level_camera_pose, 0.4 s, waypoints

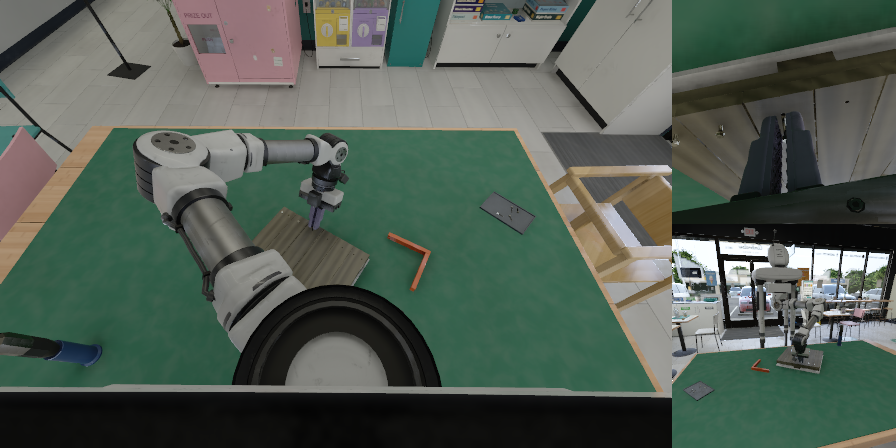R -63 640 406, -24 87 -42, 86 -1 -51, 6. Base. Camera 707, 0 85 53, 100 0 0
R484660352476587458586499449006 B500500500

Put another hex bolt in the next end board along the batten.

R484661352476588458586500449000
